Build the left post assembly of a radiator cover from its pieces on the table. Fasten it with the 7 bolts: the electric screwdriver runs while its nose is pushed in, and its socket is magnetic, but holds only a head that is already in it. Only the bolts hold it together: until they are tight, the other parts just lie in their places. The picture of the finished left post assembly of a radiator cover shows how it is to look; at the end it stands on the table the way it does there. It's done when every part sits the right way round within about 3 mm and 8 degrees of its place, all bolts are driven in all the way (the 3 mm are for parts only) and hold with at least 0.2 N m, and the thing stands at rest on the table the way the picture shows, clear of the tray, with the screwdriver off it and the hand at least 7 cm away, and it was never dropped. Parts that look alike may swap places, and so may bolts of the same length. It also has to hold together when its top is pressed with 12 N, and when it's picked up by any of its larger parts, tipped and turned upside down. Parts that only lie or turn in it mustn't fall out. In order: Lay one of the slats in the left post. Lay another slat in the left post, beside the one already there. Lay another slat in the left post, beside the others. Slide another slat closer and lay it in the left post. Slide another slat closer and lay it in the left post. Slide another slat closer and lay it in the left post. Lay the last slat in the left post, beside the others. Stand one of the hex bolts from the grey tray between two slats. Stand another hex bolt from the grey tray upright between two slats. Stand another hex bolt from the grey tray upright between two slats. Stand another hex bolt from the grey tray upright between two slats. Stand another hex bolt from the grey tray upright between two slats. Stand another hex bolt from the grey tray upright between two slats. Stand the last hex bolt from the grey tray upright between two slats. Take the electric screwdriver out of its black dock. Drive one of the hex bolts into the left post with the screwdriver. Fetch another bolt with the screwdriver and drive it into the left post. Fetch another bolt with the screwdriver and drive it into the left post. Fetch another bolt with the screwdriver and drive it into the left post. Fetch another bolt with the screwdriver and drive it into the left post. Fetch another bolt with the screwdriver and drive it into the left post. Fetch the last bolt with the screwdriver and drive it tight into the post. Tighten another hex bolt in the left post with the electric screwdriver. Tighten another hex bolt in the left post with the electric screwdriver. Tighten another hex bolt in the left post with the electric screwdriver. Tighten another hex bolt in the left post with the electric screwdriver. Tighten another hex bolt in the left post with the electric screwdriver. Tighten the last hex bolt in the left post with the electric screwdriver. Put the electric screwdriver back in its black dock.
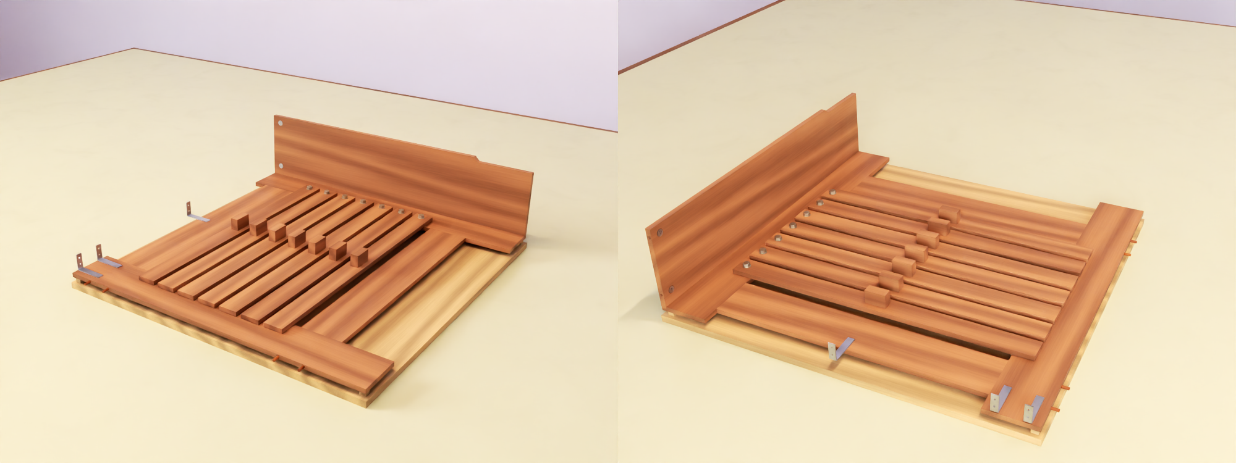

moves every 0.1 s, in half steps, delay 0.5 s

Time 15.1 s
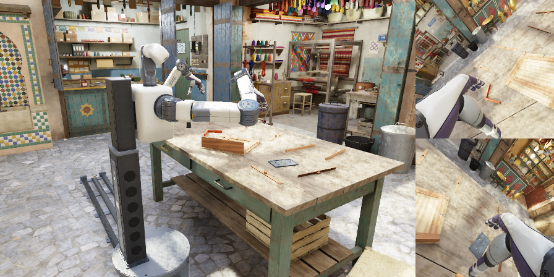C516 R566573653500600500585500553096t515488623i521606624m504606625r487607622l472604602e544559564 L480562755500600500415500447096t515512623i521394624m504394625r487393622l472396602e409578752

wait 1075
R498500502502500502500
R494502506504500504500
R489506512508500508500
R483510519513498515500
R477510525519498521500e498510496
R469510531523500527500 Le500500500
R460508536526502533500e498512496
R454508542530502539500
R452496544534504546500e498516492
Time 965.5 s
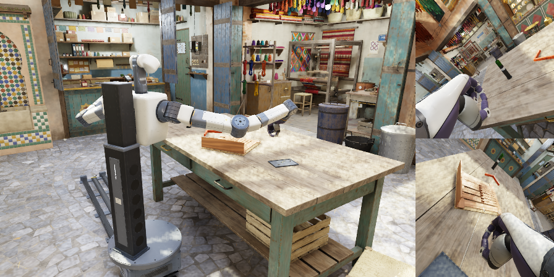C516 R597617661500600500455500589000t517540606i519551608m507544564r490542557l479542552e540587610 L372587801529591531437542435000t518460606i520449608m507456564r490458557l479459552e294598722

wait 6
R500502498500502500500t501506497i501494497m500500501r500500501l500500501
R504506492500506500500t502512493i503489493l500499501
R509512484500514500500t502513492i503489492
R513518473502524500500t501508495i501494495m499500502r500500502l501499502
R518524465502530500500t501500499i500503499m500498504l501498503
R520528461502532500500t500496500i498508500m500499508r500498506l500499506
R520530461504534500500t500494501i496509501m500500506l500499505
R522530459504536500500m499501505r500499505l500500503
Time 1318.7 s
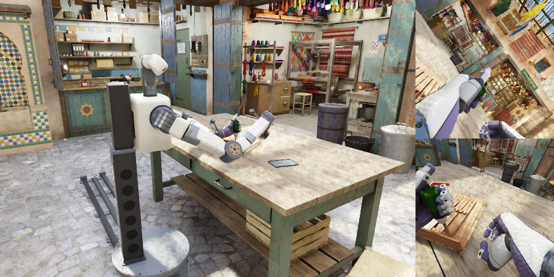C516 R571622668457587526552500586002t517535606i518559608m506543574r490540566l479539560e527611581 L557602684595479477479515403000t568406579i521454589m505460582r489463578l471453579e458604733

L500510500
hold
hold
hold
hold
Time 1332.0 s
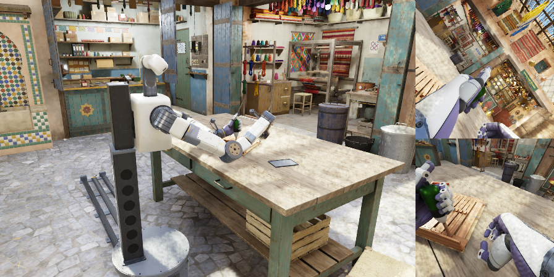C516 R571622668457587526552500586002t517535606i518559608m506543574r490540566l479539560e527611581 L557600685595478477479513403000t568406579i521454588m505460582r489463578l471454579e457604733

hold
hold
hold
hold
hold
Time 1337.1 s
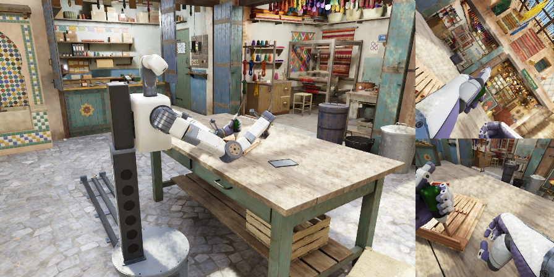C516 R571622668457587526552500586002t517535606i518559608m506543574r490540566l479539560e527611581 L557601685595479476479514403000t568406579i521454588m505460582r489463578l471454579e458604733

hold
hold
hold
hold
hold
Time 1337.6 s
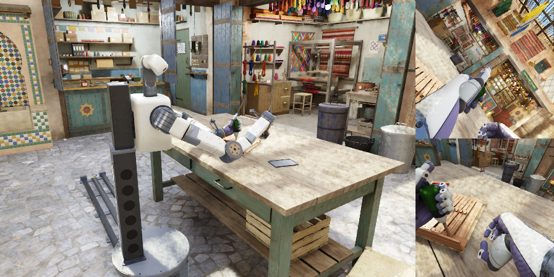C516 R571622668457587526552500586002t517535606i518559608m506543574r490540566l479539560e527611581 L557600685595478477480514403000t568406579i521454588m505460582r489463578l471454579e458604733

hold
hold
hold
hold
hold
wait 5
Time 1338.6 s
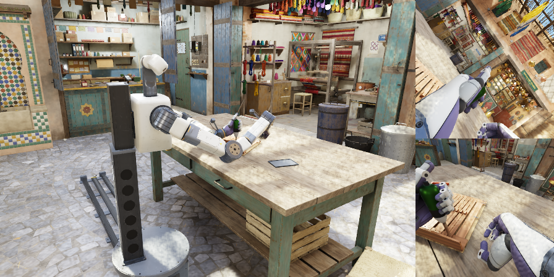C516 R571622668457587526552500586002t517535606i518559608m506543574r490540566l479539560e527611581 L557600685595477477480514403000t568406579i521454588m505460582r489463578l471454579e458604733

hold
hold
hold
hold
hold
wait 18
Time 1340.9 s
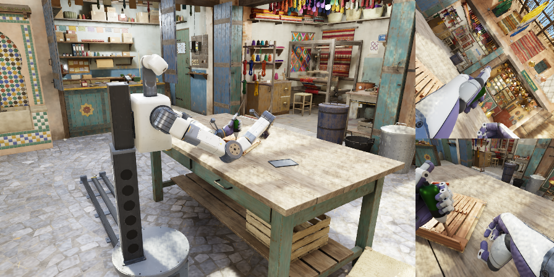C516 R571622668457587526552500586002t517535606i518559608m506543574r490540566l479539560e527611581 L557600685595477477480514403000t568406579i521454588m505460582r489463578l471454579e458604733

hold
hold
hold
hold
hold
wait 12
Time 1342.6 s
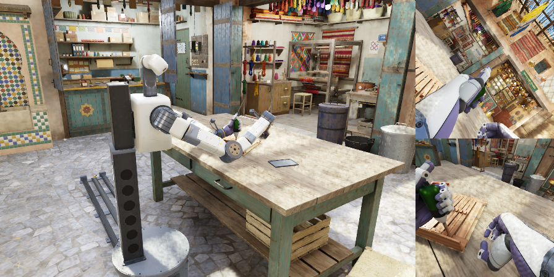C516 R571622668457587526552500586002t517535606i518559608m506543574r490540566l479539560e527611581 L557600685595477477480514403000t568406579i521454588m505460582r489463578l471454579e458604733

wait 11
L498498500
hold
L498500500500500502500
hold
hold
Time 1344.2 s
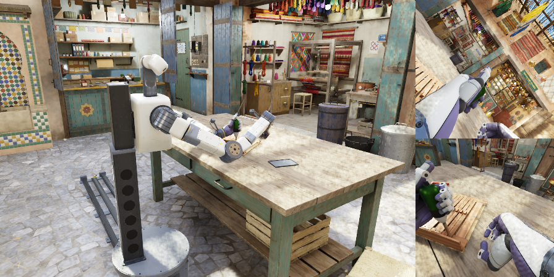C516 R571622668457587526552500586002t517535606i518559608m506543574r490540566l479539560e527611581 L557600685595477477480514403000t568406579i521454588m505460582r489463578l471454579e458604733

hold
hold
hold
hold
hold
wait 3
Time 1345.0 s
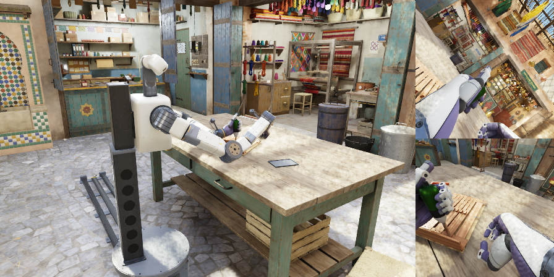C516 R571622668457587526552500586002t517535606i518559608m506543574r490540566l479539560e527611581 L557601685595478477480514403000t568406579i521454588m505460582r489463578l471454579e457604733

hold
hold
hold
hold
hold
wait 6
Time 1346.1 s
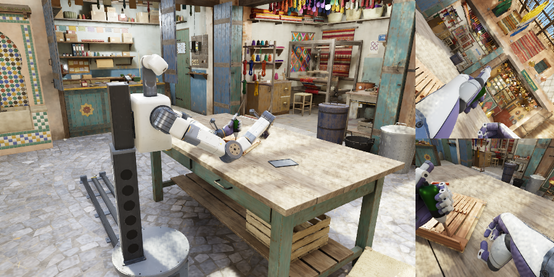C516 R571622668457587526552500586002t517535606i518559608m506543574r490540566l479539560e527611581 L557601685595478477480514403000t568406579i521454588m505460582r489463578l471454579e458604733

hold
hold
hold
hold
hold
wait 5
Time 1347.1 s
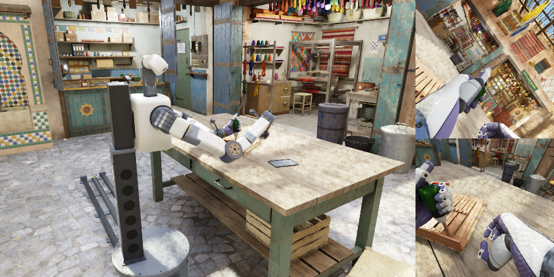C516 R571622668457587526552500586002t517535606i518559608m506543574r490540566l479539560e527611581 L557601685595478477480514403000t568406579i521454588m505460582r489463578l471454579e458604733

hold
hold
hold
hold
hold
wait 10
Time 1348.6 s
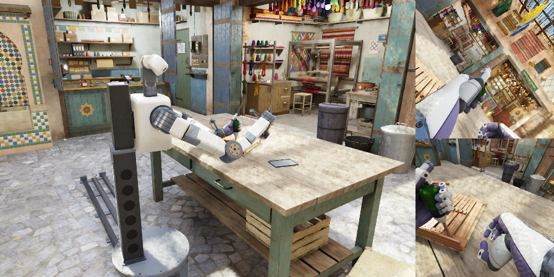C516 R571622668457587526552500586002t517535606i518559608m506543574r490540566l479539560e527611581 L557601685595478477480514403000t568406579i521454588m505460582r489463578l471454579e458604733

hold
hold
hold
hold
hold
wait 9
